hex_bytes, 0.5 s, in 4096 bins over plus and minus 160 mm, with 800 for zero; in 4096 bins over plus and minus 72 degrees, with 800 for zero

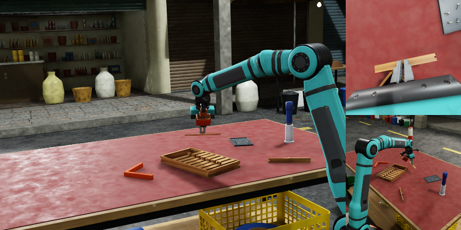R 120 428 1831, -2 97 26, 100 2 -2, 7. Base. Camera 532, -1 19 98, 100 5 0

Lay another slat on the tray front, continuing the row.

35E4B078993F970544FFF800800800
